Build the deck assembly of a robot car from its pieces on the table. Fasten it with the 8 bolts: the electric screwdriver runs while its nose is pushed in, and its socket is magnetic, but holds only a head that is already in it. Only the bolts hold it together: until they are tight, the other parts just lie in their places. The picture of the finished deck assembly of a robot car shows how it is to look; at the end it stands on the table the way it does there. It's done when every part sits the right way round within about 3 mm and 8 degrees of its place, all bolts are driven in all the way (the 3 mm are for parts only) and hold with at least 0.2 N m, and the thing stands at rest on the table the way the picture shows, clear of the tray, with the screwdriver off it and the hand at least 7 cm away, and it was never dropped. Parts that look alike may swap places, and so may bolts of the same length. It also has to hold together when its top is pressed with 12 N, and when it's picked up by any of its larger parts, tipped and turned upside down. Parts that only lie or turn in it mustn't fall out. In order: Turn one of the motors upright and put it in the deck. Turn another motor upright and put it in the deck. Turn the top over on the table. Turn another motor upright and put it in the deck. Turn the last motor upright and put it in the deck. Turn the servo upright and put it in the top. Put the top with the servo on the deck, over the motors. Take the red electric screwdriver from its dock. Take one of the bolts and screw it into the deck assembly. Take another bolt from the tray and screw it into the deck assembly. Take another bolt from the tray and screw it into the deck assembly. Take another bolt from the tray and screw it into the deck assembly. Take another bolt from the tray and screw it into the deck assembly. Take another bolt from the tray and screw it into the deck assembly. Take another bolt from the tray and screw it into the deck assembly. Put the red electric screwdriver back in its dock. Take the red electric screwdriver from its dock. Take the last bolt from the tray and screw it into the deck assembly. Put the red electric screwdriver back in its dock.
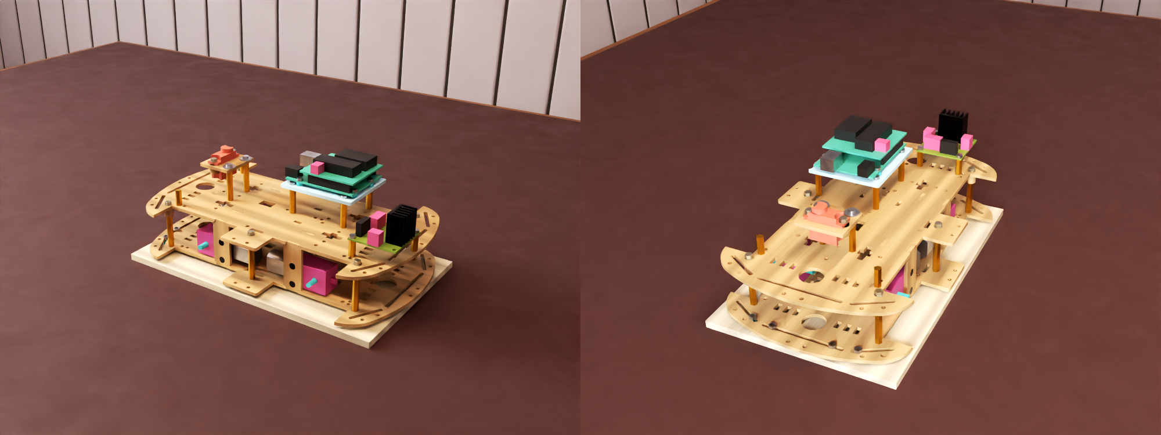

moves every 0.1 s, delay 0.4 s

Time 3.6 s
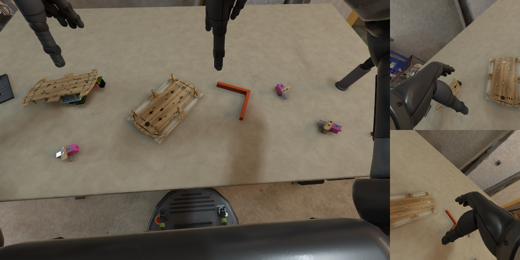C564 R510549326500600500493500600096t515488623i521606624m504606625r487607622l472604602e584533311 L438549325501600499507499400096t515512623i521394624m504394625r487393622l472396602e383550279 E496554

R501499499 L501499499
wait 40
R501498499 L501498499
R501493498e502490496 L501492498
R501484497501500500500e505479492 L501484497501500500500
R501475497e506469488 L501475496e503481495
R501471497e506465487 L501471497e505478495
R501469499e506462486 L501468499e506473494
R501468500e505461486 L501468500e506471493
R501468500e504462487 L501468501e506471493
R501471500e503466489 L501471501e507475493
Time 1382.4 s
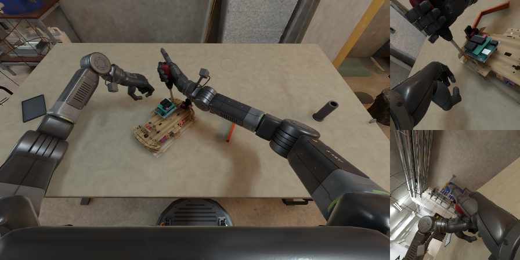C558 R461589371402484490491492599000t566595579i521537580m505533568r489531565l469558581e570594304 L442628373500600499414500449004t518467607i519440607m506456574r490459566l479461560e401591290 E500555

hold
hold
R501498499
hold
hold
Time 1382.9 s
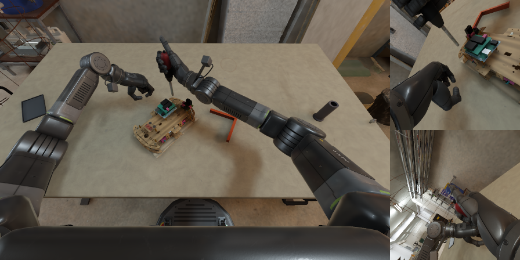C558 R462578371402484491492493599000t566595579i521537579m505533568r489531565l469558581e572593304 L442627373500600499414500449004t518467607i519440607m506456574r490459566l479461560e401591290 E500555

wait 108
R504490499 L498492494500497500500
R510478499 L493483486500492500500
R523471499501502500500 L486473476500487501500
R538474498501505500500 L483465470500483500500
R549482497500508500500 L481461467500480500500
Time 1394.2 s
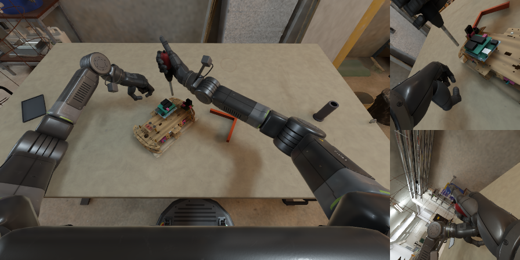C558 R462578371402483491492493599000t566595579i521537579m505533568r489531565l469558581e572593304 L442627372500600499414500449004t518467607i519440607m506456574r490459566l479461560e401591290 E500555

R555489497500509500500 L481460466500480500500
R556496498500509500500 L481461467500480500500
R557499499501509499500 L480461467500480500500
R556500498501510499500 L479462467499480500500
R554499497501510500500 L479462466499480500500
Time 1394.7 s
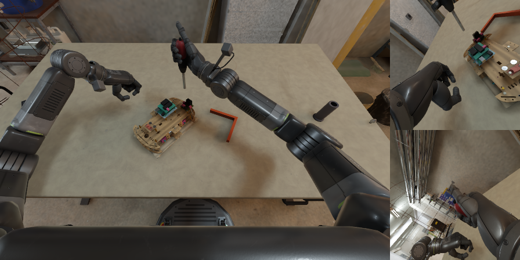C558 R478568371401483499500493600000t566595579i521537579m505533568r489531565l469558581e582595299 L434612359500600499431500428004t518467607i519440607m506456574r490459566l479461560e388589279 E500555

R553499496500509501500 L480463466499480500500
R555499497500509500500 L480464467499480500500
R556499498500509500500 L483469472499483500500
R556498499500510500500 L488475477499487500500
R555498498501510500500 L493483485500492500500
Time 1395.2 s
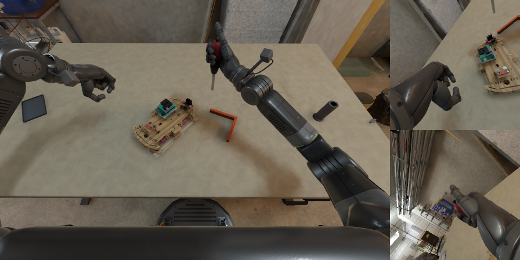C558 R507568371403484515517492598000t566595579i521537579m505533568r489531565l469558581e596602285 L424593343500600500460500408004t518467607i519440607m506456574r490459566l479461560e375579264 E500555

R555499497501510500500
R554499496500509500500 L500498498499499500500
R554499496500509500500
R554500496500509500500
R555501497500510500500
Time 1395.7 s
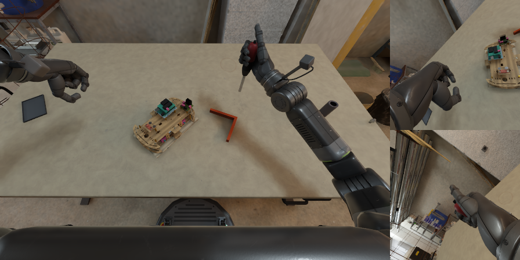C558 R535568372407484532533492594000t566595579i521537579m505533568r489530565l469558581e608603271 L417581332500600500483500401004t518467607i519440607m506456574r490459566l479461560e368567254 E500555

R555500498500510500500
R555499498500510500500
R554498499500510500500
R552498499500509499500
R553498499500509499500
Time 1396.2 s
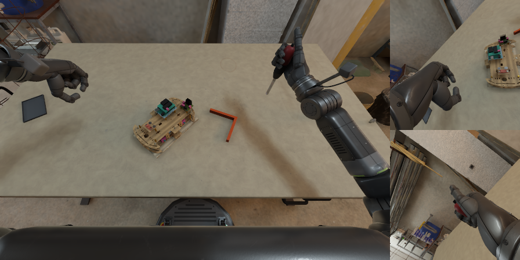C558 R563568371413483547549492587000t566595579i521537579m505533568r489530565l469558581e618599258 L417581331500600499483499401004t518467607i519440607m506456574r490459566l479461560e367567254 E500555

R553497499501510500500
R553498499500510500500
R552499499500510500500
R552499499500510500500
R552500499500510500500e505493493
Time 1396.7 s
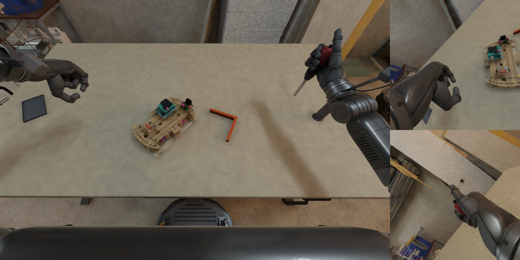C558 R591568371422484561562491578000t566595579i521537579m505533568r489530565l469558581e626592248 L417581331500600499483499401004t518467607i519440607m506456574r490459566l479461560e367567254 E500555

R552498499500510500500
R552498499500510499500
R545497499500508499500
R534498499500506500500
R520499500500504500500
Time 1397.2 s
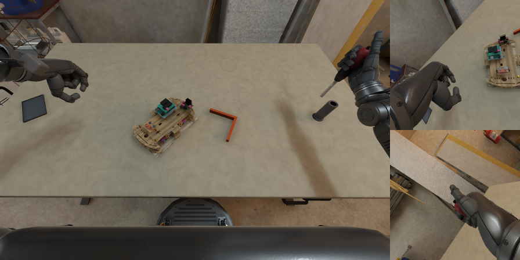C558 R618568371434483573575491566000t566595579i521537579m505533568r489530564l469558581e629586243 L417581331500600499483499401004t518467607i519440607m506456574r490459566l479461560e367567254 E500555

hold
hold
R498499500499500500500
hold
hold
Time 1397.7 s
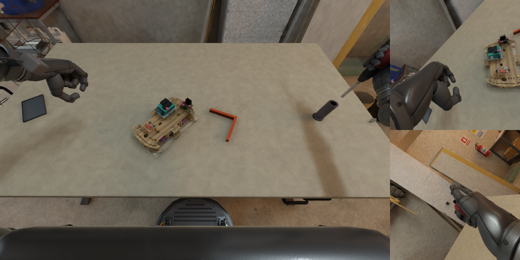C558 R637567371442483580581491557000t566595579i521537579m505533568r489530564l469558581e632581243 L417581331500600499483499401004t518467607i519440607m506456574r490459566l479461560e367567255 E500555

Rr500501497
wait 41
R499501500
R499511500499500500500
R498520500498500500500
R498520499
R499515499
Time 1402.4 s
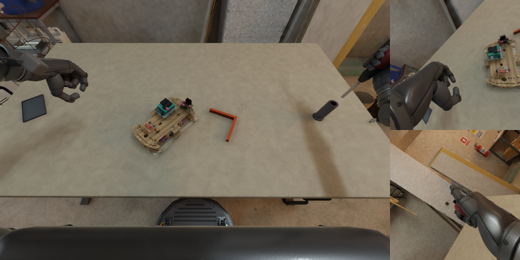C558 R636567371442483580582491557000t566595579i521537579m505533568r489530564l469558581e632581243 L417581331500600499483499401004t518467607i519440607m506456574r490459566l479461560e367567255 E500555

R500513500
R499513501
R499512501
R499510501
R499504501
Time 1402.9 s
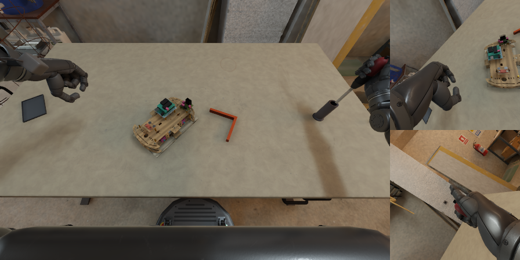C558 R636575371442484580582492557000t566595579i521537579m505533568r489530564l469558581e630584243 L417581331500600499483499401004t518467607i519440607m506456574r490459566l479461560e367567255 E500555

hold
R499499500
hold
hold
hold
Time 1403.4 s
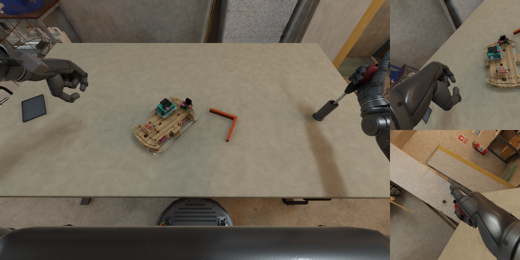C558 R636581371442484580582492557000t566595579i521537579m505533568r489530564l469558581e629586244 L417581331500600499483499401004t518467607i519440607m506456574r490459566l479461560e367567255 E500555

R499501500
R500509499
R500517499
R499521499
R498521500
R499519500500501500500
R500515500
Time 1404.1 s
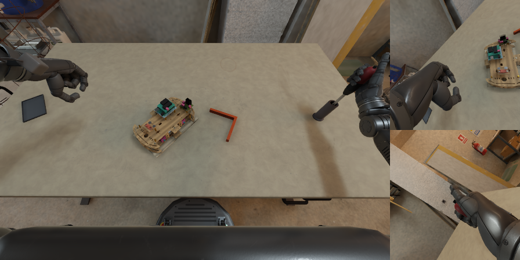C558 R636584371442484580582492557000t566595579i521537579m505533568r489530564l469558581e629586244 L417581331500600499483499401004t518467607i519440607m506456574r490459566l479461560e367567255 E500555

R500508500
hold
hold
hold
hold
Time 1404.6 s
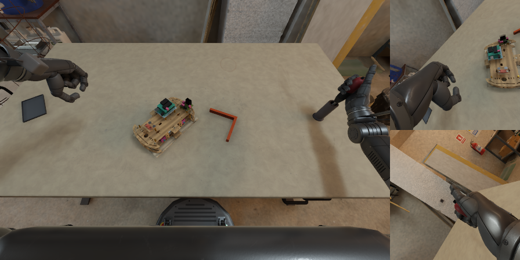C558 R636594371443483581582493556000t566595579i521537579m505533568r489530564l469558581e626591245 L417581331500600499483499401004t518467607i519440607m506456574r490459566l479461560e367567255 E500555

hold
R499499500
R499501500
R499503500
R500503499
R500503499
R500503500
R500503501
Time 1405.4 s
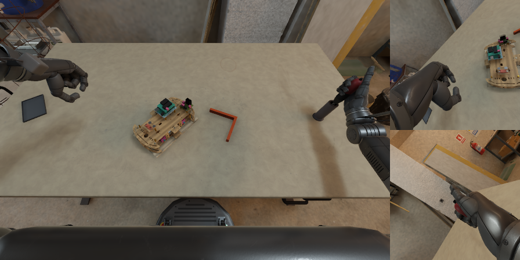C558 R636595371443483581582493557000t566595579i521537579m505533568r489530564l469558581e626591246 L417581331500600499483499401004t518467607i519440607m506456574r490459566l479461560e367567255 E500555

R500502501
R499503500
R499503500
R499505499
R500499500
